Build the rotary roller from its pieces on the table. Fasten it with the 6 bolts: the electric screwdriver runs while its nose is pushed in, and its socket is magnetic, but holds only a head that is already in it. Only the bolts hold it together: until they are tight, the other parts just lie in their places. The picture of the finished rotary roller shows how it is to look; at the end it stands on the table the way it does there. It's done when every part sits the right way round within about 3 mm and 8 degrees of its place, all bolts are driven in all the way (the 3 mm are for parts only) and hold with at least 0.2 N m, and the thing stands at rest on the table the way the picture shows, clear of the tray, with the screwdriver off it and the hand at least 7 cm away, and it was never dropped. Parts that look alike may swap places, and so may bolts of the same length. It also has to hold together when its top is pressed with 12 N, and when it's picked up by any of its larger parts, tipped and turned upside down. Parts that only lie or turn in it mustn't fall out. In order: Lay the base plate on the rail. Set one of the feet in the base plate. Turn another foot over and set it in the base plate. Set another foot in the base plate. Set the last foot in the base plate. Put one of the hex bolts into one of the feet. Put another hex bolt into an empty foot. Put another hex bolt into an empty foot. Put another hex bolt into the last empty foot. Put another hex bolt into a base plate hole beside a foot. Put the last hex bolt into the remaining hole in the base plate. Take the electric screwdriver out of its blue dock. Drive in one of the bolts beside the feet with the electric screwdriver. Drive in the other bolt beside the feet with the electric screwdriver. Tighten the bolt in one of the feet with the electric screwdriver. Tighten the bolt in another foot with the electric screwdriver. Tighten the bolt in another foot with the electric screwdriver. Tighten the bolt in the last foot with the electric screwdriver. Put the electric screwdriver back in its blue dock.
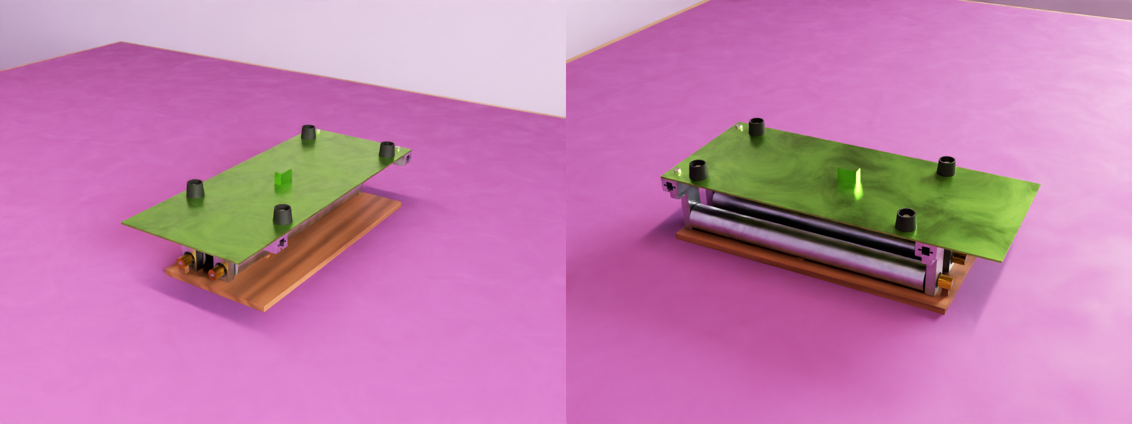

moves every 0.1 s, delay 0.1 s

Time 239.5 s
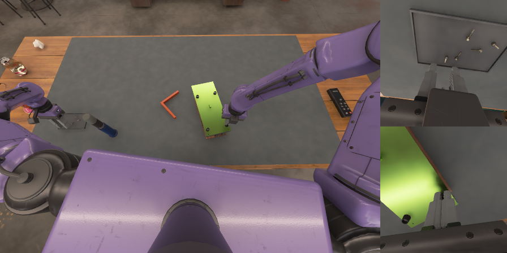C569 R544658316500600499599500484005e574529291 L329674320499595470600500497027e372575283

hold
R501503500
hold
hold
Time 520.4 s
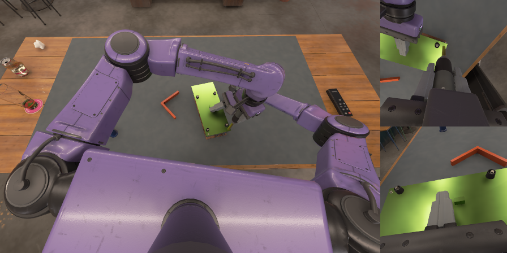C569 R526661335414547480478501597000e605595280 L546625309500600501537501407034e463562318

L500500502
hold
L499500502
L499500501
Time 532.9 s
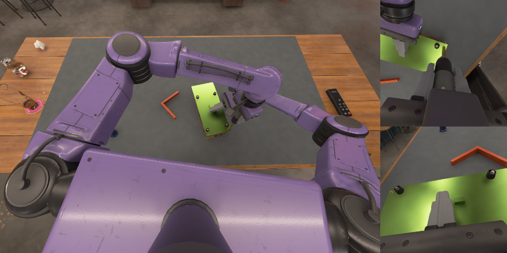C569 R526662335414548480478501597000e605596281 L546628309500600501537501407034e464563318

hold
hold
L500504500
hold
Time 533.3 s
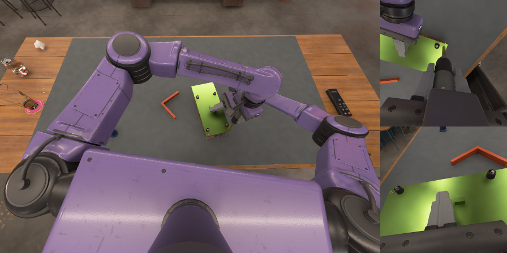C569 R526662335414548480478501597000e605596281 L546628309500600501537501407034e464563318

hold
L500504500
hold
hold
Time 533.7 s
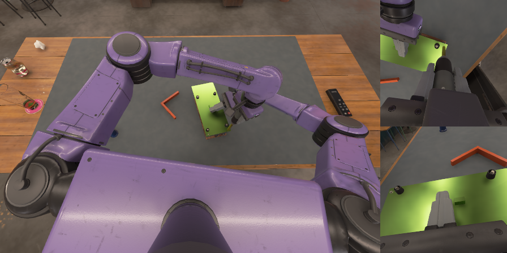C569 R526662335414548480478501597000e605596281 L546628309500600501537501407034e464563318

L500504500
hold
L500505501
hold
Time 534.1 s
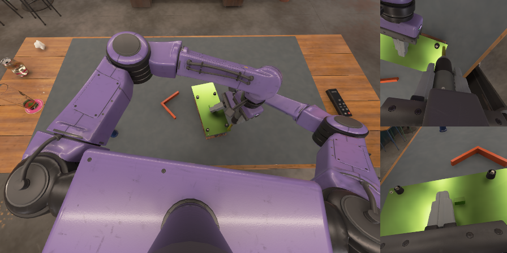C569 R526662335414548480478501597000e605596281 L546628309500600501538501408034e464563318

hold
L500504500
Le500506500
hold
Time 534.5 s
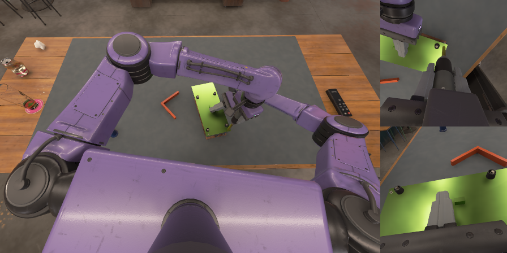C569 R526662335414548480478501597000e605596281 L546628309500600501537501407034e464563318

hold
hold
hold
hold
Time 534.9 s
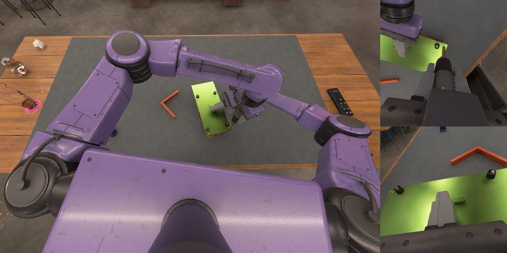C569 R526660335414548480478501597000e606595280 L546627309500600501537501407034e464562318

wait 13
L500503501
L500501501
L500499501
L500497501
L500497501
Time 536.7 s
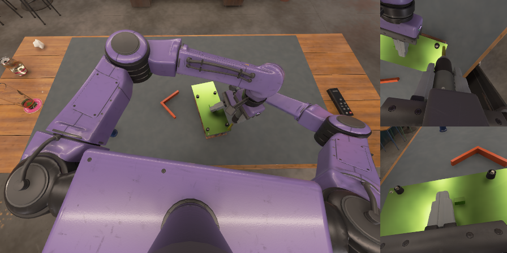C569 R526660335414548480478501597000e606595280 L546626309500600500537501407034e464562318

L500497500
hold
hold
L499493502
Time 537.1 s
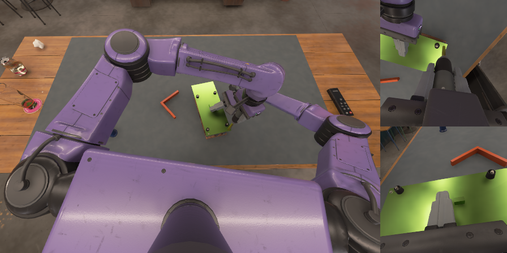C569 R525660335414547480477501597000e606595280 L546626309500600500537500407034e463561318

L499487504
L497477509
L496470514e494487500
L496472515
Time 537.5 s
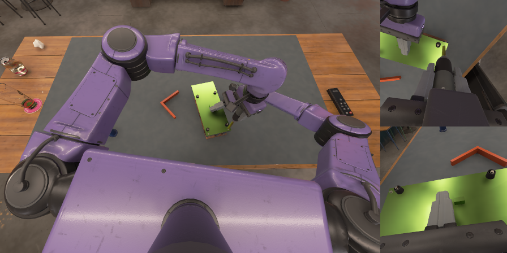C569 R526660335414548480478501597000e606595280 L546622310499600500537500407034e463559318

L496479513
L497489508
hold
hold
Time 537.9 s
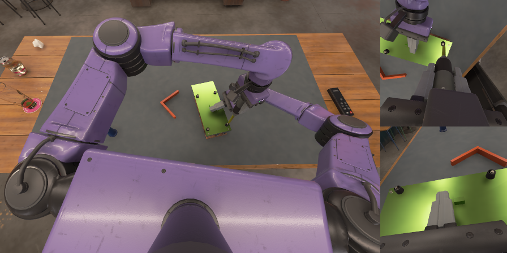C569 R526659335414547480478501597000e606594280 L544615314500600500537500407034e461556318

hold
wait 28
L500500501
L500504501
L500508502
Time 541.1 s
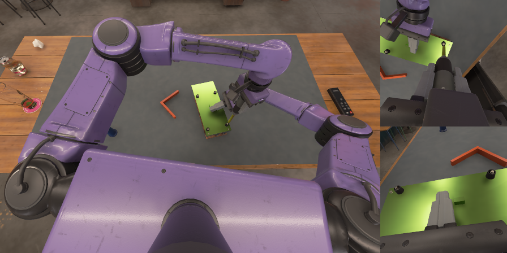C569 R525659335414547480478501597000e606594280 L544615314500600500537500407034e461556318

L500511503
L501512503
L501512503
L501510501
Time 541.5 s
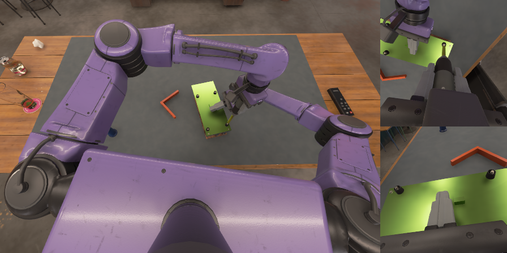C569 R525659335414547480478501597000e606594280 L544617315500600500537500407034e461557318

L500508501
L500506500
L499505500
L499504500e499506501
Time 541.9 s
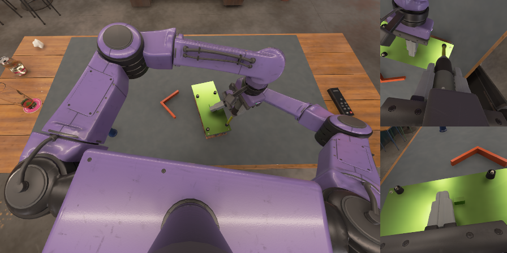C569 R525659335414547480478501597000e606594280 L545620315499600500537500407034e462558318

L499503500
L500502500
L500502499
hold
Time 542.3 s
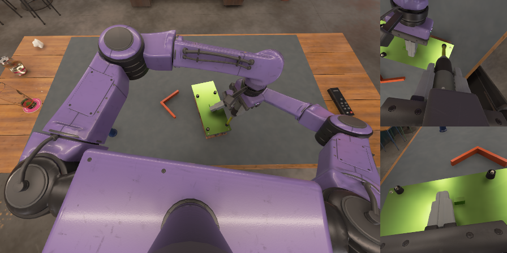C569 R526659335414547480478501597000e606594280 L544621315500600500537500407034e461559319

hold
hold
L500503500
L499504501
L499505501
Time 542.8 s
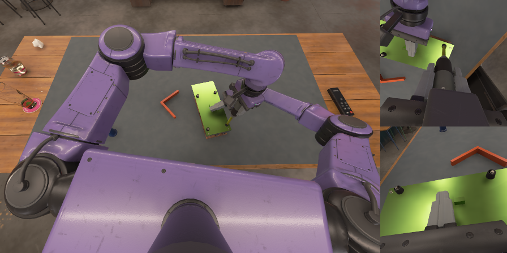C569 R526659335414548480478501597000e606594280 L545621315500600501537501407034e461559319

L500506501
L500505500
hold
hold
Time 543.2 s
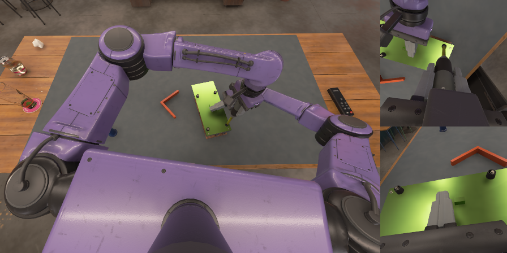C569 R526659335414548480478501597000e606594280 L545622315500600500537500407034e461560319

L500503501
hold
hold
hold
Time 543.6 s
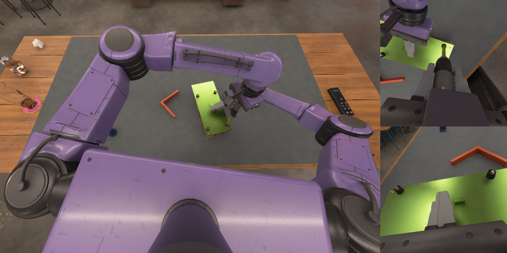C569 R526659335414548480478501597000e606594280 L544622315500600500537500407034e461560319

hold
L500502501
L500501501
L500499501
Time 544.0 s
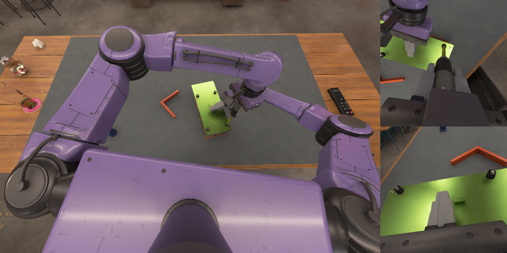C569 R526659335414548480478501597000e606594280 L544622315500600500537500407034e461560319

L500499501
L500499501
L500499501
hold
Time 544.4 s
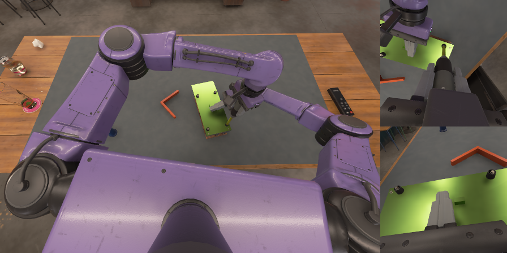C569 R525659335414547480477501597000e606594280 L544622315500600500537500407034e461560319

hold
hold
hold
hold
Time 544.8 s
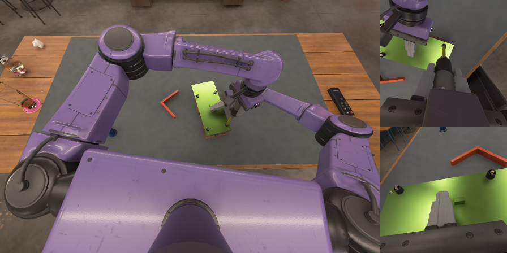C569 R525659335414547480477501597000e606594280 L544622315500600500537500407034e461559319

hold
hold
hold
hold
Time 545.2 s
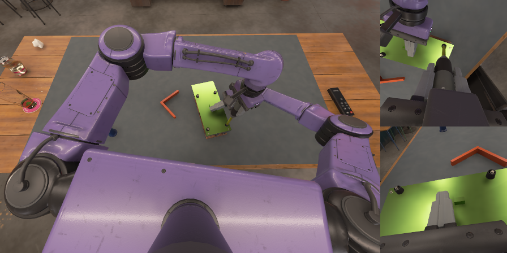C569 R525659335414547480478501597000e606594280 L544622315500600500537500407034e461559319

hold
hold
hold
hold
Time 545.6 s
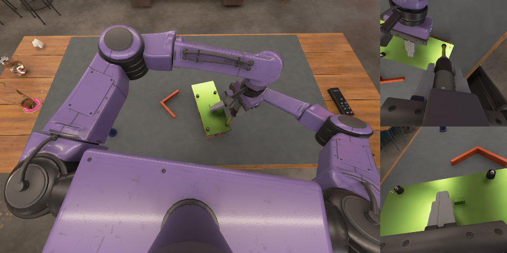C569 R525659335414547480478501597000e606594280 L544622315500600500537500407034e461559319

hold
hold
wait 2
L500500500
L500501500
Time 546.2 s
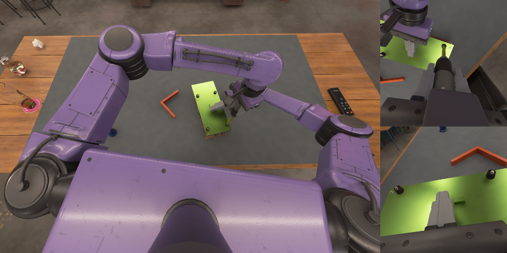C569 R525659335414547480478501597000e606594280 L544622315500600500537500407034e461559319

L500503500
L500505500
L500506500
hold
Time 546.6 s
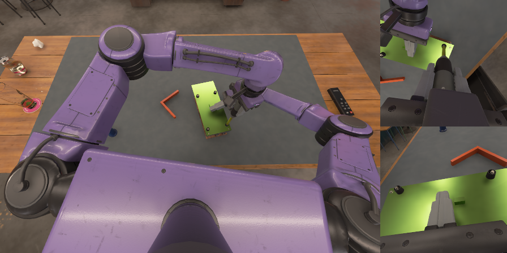C569 R526659335414548480478501597000e606594280 L544622315500600500537500407034e461559319

L500505500
hold
hold
hold
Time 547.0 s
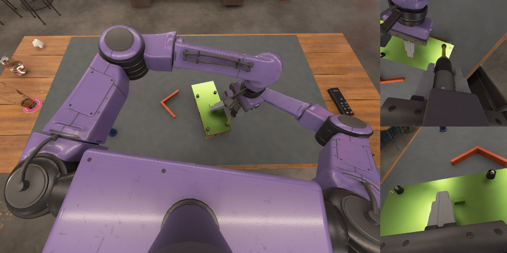C569 R526659335414548480478501597000e606594280 L544623315500600500537501407034e462560319

hold
hold
hold
hold
